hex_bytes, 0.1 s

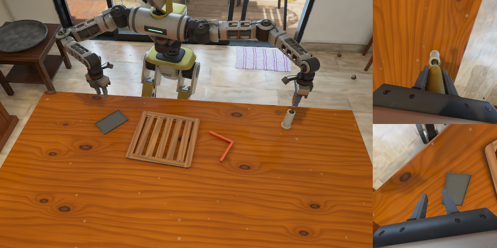R -428 1050 1078, 0 100 0, 88 0 -48, 36. L 513 989 970, 0 100 0, 15 0 99, 31. Base. Camera 1171, 0 77 64, 100 0 0

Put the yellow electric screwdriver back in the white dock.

800800800800800800AB9800806862800800800CE7800800800
